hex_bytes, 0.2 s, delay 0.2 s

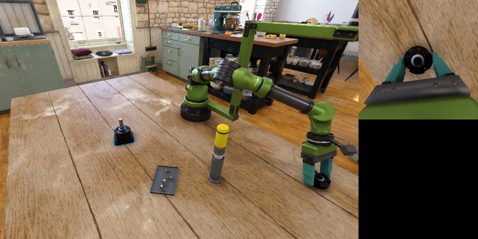R 467 472 408, 12 94 -32, -94 0 -35, 68. Camera 494, 1 52 85, 100 -1 0

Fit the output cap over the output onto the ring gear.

7958B96E2787801955611
